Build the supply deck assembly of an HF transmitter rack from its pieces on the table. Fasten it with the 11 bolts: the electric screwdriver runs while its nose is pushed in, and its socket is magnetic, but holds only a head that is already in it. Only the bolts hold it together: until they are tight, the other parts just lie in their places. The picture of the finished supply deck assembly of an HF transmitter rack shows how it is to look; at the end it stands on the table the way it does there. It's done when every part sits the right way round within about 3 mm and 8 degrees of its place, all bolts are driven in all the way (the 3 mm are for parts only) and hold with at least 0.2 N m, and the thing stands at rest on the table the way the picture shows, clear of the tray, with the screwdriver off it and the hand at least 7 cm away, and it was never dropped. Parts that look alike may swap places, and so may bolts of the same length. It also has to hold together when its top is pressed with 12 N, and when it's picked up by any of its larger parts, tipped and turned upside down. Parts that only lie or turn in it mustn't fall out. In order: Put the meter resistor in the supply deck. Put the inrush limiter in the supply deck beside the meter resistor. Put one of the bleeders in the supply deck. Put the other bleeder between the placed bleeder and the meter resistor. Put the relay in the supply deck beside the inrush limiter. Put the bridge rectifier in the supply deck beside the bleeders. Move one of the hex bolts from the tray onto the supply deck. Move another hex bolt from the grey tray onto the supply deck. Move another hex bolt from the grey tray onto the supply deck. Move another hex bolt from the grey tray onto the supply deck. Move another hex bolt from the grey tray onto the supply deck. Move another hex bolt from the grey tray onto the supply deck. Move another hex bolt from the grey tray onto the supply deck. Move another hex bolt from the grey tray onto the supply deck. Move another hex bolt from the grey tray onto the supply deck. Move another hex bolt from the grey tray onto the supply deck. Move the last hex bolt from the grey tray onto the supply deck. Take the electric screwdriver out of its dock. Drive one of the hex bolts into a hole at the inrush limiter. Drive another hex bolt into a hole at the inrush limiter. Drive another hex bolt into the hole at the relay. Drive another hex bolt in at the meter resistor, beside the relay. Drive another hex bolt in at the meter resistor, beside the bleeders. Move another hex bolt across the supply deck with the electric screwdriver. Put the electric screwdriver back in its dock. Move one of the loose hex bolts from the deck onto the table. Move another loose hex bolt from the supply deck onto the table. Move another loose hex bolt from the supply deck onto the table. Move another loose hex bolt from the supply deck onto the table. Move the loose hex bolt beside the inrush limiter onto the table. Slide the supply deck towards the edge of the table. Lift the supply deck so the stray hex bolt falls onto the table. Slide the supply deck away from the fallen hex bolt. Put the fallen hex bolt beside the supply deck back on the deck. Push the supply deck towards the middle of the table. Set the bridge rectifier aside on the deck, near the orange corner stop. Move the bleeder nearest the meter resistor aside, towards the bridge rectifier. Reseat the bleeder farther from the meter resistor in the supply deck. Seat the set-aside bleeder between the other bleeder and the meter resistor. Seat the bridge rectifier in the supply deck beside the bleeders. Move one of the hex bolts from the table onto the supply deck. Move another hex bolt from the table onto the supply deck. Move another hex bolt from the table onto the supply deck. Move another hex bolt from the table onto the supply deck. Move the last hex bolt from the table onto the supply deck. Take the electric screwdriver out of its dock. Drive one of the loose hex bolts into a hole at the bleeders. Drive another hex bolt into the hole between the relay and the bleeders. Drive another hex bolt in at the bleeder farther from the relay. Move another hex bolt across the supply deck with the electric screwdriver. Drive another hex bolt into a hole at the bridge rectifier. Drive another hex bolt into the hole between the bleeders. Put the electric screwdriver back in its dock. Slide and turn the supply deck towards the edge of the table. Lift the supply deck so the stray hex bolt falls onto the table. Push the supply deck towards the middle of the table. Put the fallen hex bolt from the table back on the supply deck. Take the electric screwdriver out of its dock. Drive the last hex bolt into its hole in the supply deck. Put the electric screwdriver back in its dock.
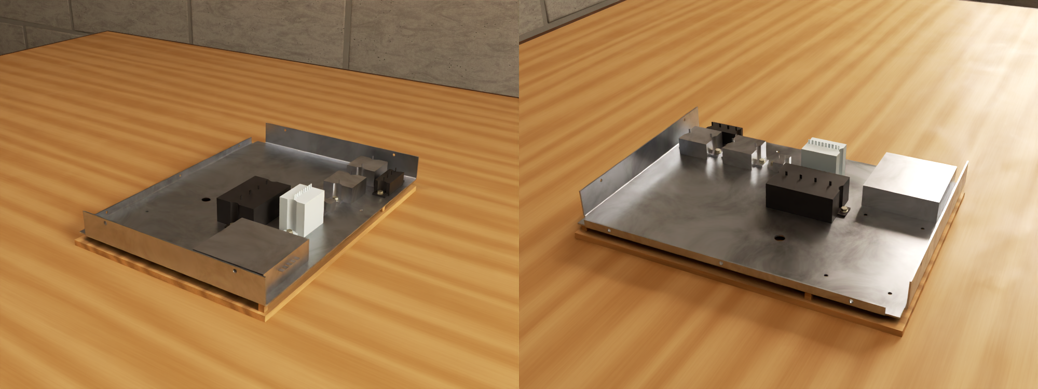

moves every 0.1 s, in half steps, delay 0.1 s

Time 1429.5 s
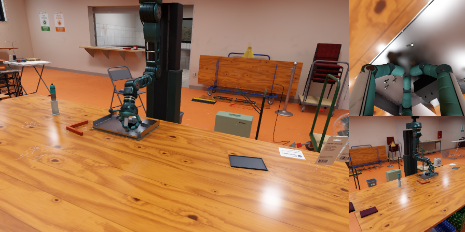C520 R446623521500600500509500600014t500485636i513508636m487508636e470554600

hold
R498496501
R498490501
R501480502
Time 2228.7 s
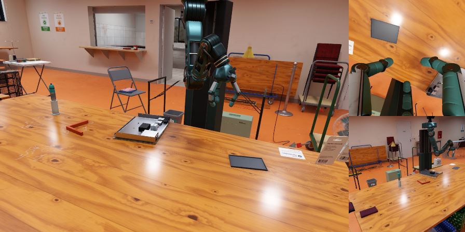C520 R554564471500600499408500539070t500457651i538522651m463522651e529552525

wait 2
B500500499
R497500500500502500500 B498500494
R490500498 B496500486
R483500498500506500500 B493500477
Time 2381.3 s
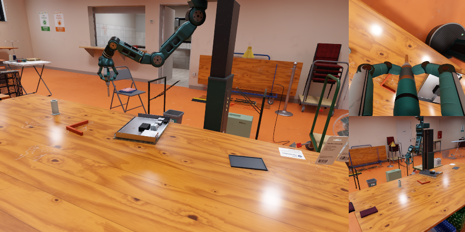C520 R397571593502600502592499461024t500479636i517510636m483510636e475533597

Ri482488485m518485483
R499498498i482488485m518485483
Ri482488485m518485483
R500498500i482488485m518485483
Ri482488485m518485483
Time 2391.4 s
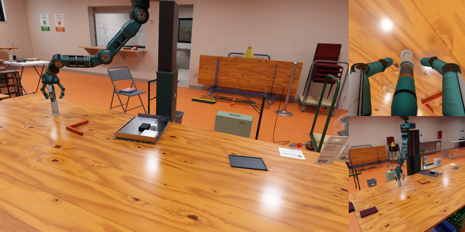C520 R315599580500600501599501483070t500456651i537522651m462522651e392534604

R503448503
R501422502
R500404500
R499398498
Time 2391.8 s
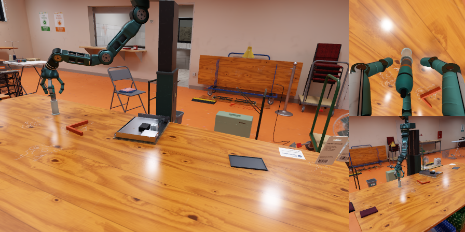C520 R315588580499600501599501483070t500456651i537522651m462522651e393535605

R499406498
R499424498
R500448500
R500470500
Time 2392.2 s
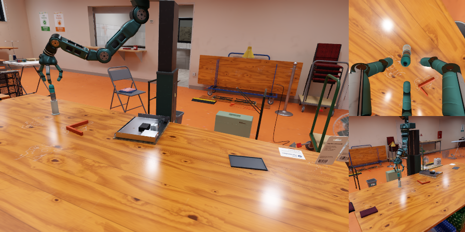C520 R315569580499600501599501483070t500456651i537522651m462522651e390532603

R500488500
R500496500
hold
hold
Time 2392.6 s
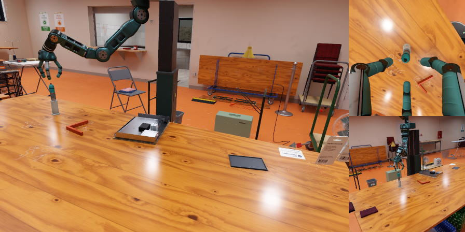C520 R315565580500600501599501483070t500456651i537522651m462522651e389531603

hold
hold
hold
hold
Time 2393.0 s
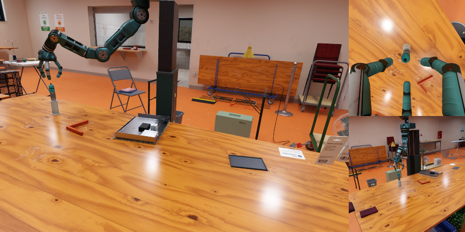C520 R315565580500600501599500483070t500456651i537522651m462522651e389531603

hold
hold
hold
hold
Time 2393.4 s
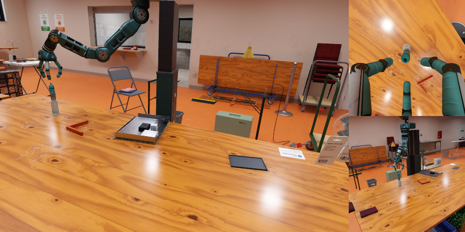C520 R315565580500600501599500483070t500456651i537522651m462522651e389531603

done
